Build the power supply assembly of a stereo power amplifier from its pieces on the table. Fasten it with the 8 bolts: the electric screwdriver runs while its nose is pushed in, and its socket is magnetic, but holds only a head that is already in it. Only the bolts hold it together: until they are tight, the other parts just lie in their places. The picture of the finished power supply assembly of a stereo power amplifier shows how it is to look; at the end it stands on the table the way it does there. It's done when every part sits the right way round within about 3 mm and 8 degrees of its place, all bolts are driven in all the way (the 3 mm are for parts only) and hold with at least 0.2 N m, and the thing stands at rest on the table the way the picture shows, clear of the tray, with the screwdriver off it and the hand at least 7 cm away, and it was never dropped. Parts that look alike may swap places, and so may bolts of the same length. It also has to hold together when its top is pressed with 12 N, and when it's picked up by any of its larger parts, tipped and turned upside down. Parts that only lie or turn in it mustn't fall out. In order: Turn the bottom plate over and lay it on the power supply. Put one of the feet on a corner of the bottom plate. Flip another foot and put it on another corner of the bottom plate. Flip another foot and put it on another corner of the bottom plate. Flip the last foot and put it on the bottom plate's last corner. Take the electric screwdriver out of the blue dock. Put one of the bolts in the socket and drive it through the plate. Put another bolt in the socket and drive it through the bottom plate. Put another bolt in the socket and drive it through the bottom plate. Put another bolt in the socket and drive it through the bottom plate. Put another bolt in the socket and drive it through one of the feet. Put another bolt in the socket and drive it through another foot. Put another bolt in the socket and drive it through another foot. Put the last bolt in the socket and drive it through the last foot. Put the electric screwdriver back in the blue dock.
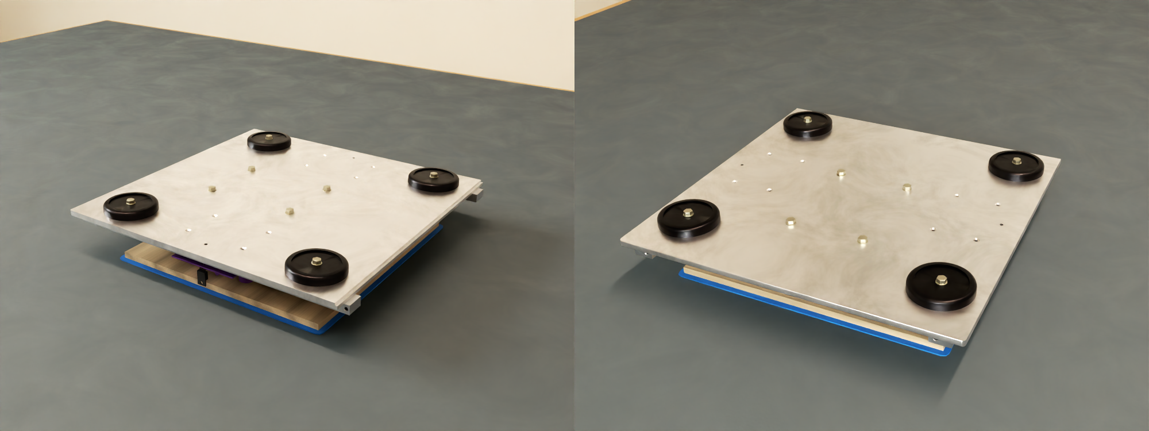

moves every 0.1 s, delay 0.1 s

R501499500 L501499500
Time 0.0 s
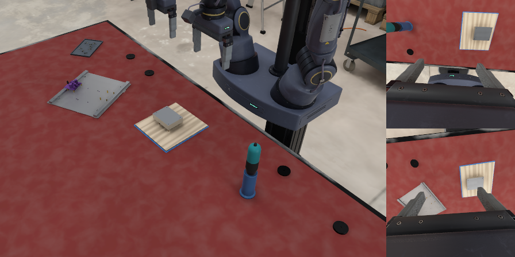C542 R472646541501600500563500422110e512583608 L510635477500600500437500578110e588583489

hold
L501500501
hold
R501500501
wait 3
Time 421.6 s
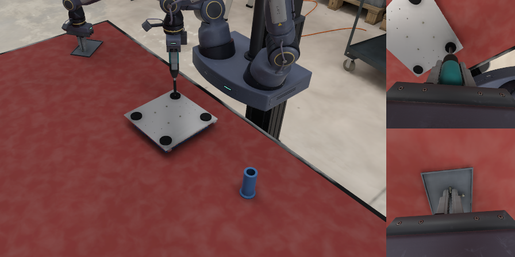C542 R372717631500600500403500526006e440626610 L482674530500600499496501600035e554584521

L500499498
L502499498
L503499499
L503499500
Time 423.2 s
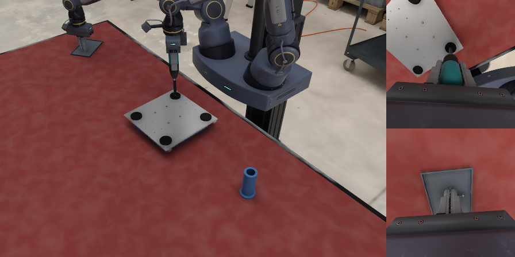C542 R372717631500600500403500526002e440626610 L482674530500600500496500600035e553584521

hold
hold
hold
hold
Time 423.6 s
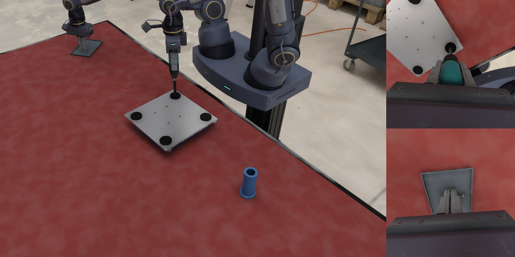C542 R372717631500600500403500526002e440626610 L481674530500600500496500600035e553584521

hold
hold
hold
hold
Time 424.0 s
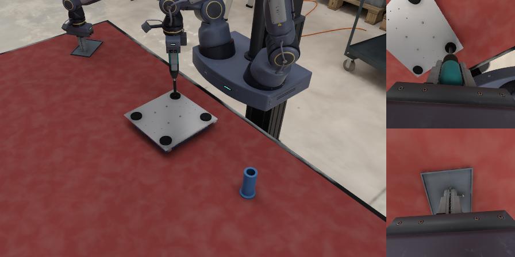C542 R372717631500600500403500526002e440626610 L481674530500600500496500600035e553584521

hold
hold
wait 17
R501499500 L502502499
R502493500 L502503499
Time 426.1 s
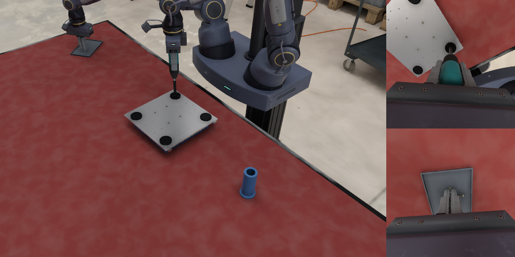C542 R372717631500600500403500526002e440626610 L481674530500600500496500600035e553584521

R502487500 L502504500
R503485498498498498500 L502504500
R505486495496495496500
R508487491493492493500
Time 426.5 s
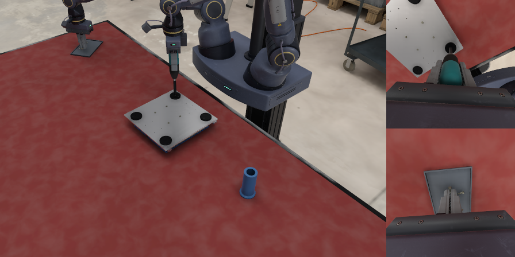C542 R372713630501600499403501525002e441624610 L482675530500600500496500600035e553584521

R512488486491490491500
R516489482490489491500
R520488477489489491500e500501501
R523490472489490491500 L501503499
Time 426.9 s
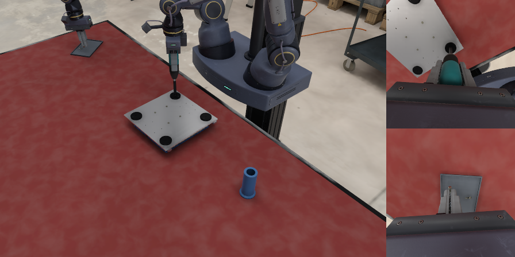C542 R377708625514598488402515509002e441624614 L482675530500600500496500600035e553584521

R527492467488489491500
R529492465488489491500 L501503500
R530492465488490492500
R532494462487490492500 L501504500
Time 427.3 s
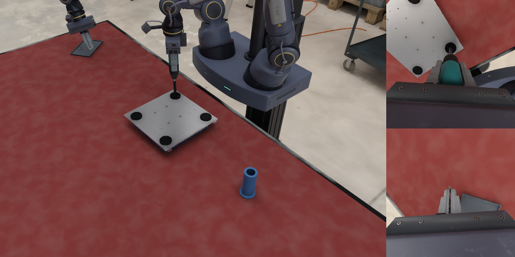C542 R387704611530592475404528490002e442622613 L481675530501600500496500600035e553585521

R534495459487490493500
R535496458487491493500
R536496457486491493500
R535496458486492494500
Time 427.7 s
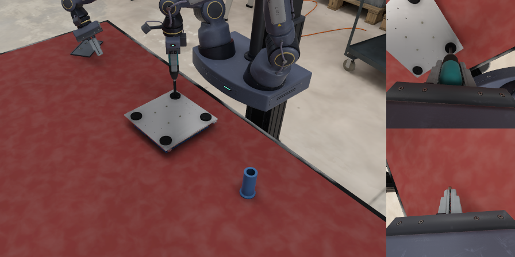C542 R402702594544582463411534470002e445617610 L481675530501600500496500600035e552585521

R534495459486492494500
R532495461486492494500
R532496462486493495500e502500492
R533496461485494495500 L502503500
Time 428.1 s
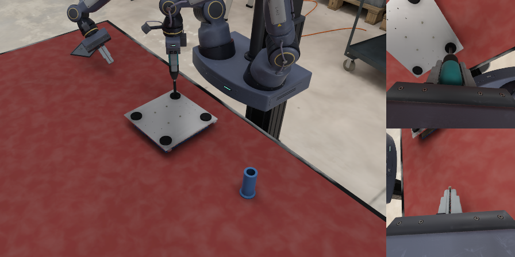C542 R416701576556568453419533452002e447615608 L481675530501600500496500600035e552585521

R534495459484493495500
R531495461484494495500
R530495463483495496500 L501504499
R529495467483495496500
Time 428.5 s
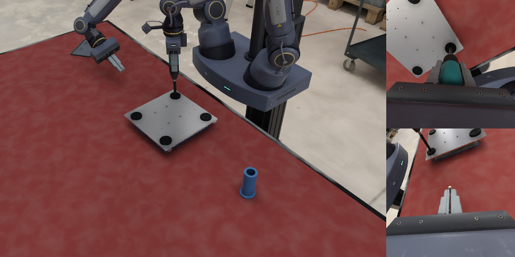C542 R430699559566552445427526437002e448615605 L482675530500600500496500600035e553585521

R526494472484495496500 L502503500
R523493476483496496500
R521493479483497496500
R516494484485498497500
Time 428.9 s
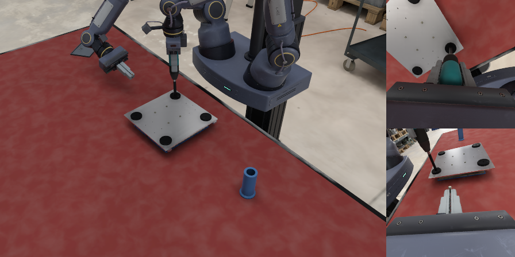C542 R442697545572533439433513427002e446619604 L482676530500600500496500600035e553585521

R513495487487498497500
R510496492491499498500
R507497495495499499500 L501502500500500500500
R504498498
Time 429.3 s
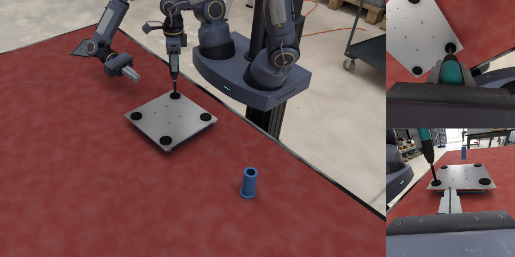C542 R447695540575518436435501424002e444623604 L482676530500600500496500600035e553585521

R502499499
hold
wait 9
L501501500
L501499500
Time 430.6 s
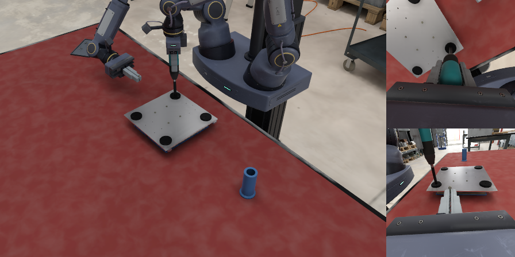C542 R448694539576516437436500423002e443623604 L482676530500600500495500600035e553585521

L501494500
L501489500
L493478502
L481469504
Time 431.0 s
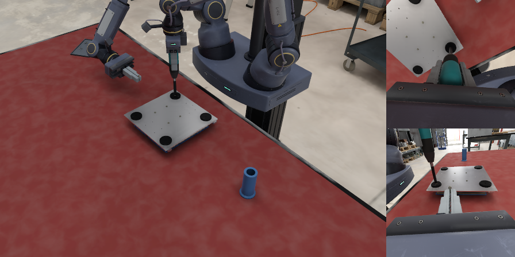C542 R448695539576516437436500423002e443623604 L482673530500600500495500600035e554585521

L469467507
L463470510
L457472512
L455476513
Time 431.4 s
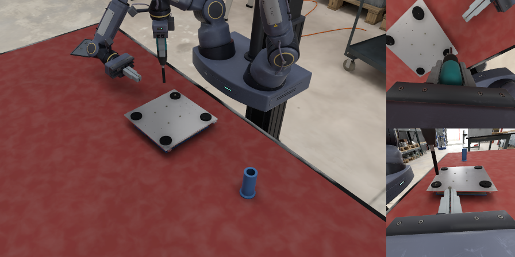C542 R448694539576516437436500423002e443623604 L469660532501600500495500600035e546587524

L457484512
L461492511
L473501509
L487508506
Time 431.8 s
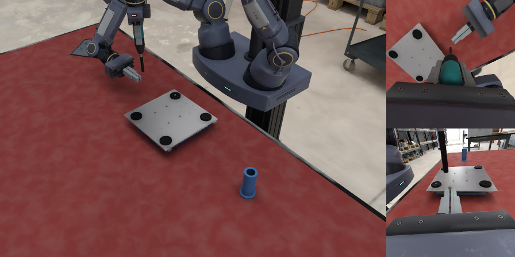C542 R448694539576516437436500423002e444623604 L450653538501600500496500600035e528596530

L496507502
hold
hold
hold
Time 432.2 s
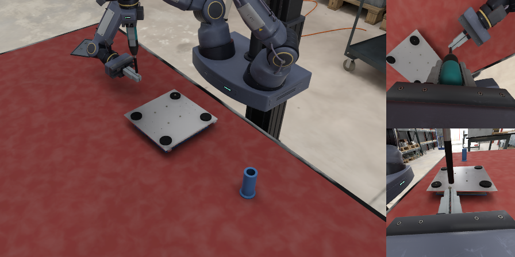C542 R448694539576516437436500423002e444623604 L446656539500600500496500600035e524598531

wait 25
L503500500
L505501500
L505502500
L506504500
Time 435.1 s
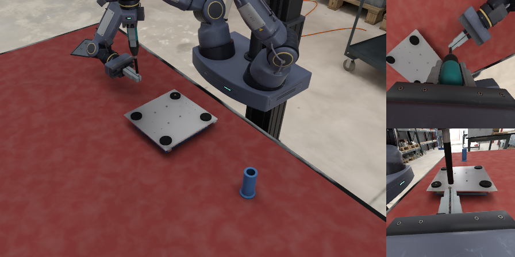C542 R448694539576516437436500423002e443623604 L447657539500600500496500600035e525598531

R501499500 L505504500
L503502499
L502501499
L501501500
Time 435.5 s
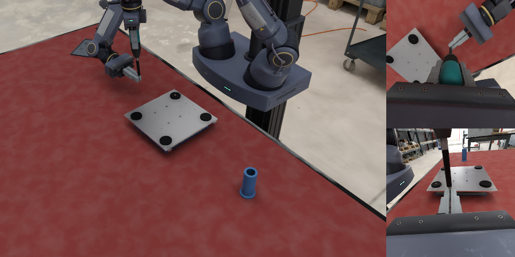C542 R448694539576516437436500423002e444623604 L448659539500600500495500600035e526597530

L501500501500498500500
L501500501501495501500
L501500500501492501500
L501500499499491500500
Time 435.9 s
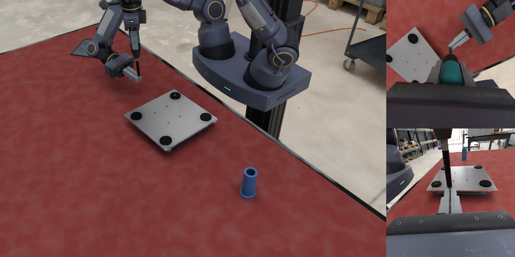C542 R448695539576517437436500423002e444623604 L448660540500600500492500600035e526597530

L501499500499491500500
L502499499500491499500
L502499499500485499500
L502499500500474500500
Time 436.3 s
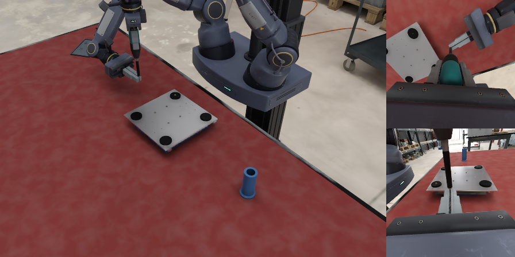C542 R448695539576517437436500423002e444623604 L448660539500600500478500598035e526597531

L502499501499467501500
R501498500 L501499500499465500500
L501499500500464500500
L501500500500463500500
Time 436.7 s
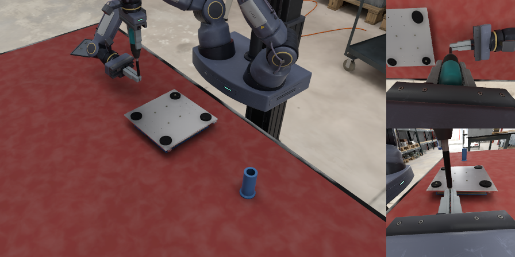C542 R448694539576517437436500423002e444623604 L448659539500600500438500578035e526597534

hold
L502500500500512500500
L502500499500536500500
L502500499500546500500
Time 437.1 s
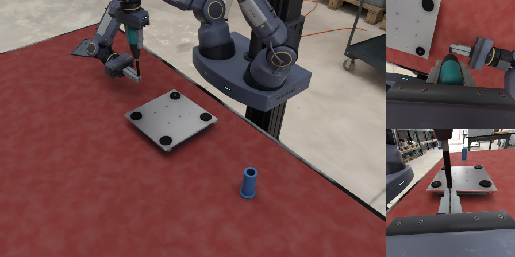C542 R448695539576517437436500423002e444623604 L448660540500600500421500561035e526596536

R501498500499500499500 L502500499500546500500
L502500499500545500500
L502500499500546500500
L502500499500546500500
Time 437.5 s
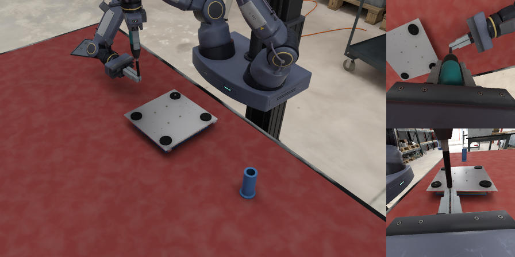C542 R448695539576516437436500423002e443623604 L448660539500600500479500598035e526597531

L501500499500538500500
L501500499500519500500
L501500500
hold
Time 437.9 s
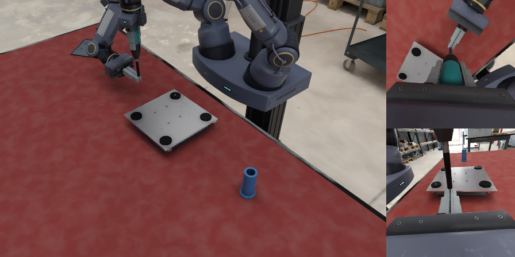C542 R448694539576516437436500423001e443623604 L448660539500600501530499595035e526598528

hold
hold
hold
hold
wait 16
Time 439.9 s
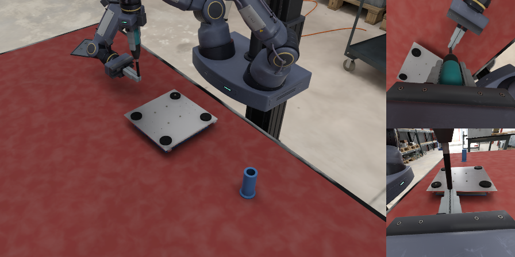C542 R448694539576516437436500423001e443623604 L448660539500600501530499595035e526598528

hold
hold
hold
hold
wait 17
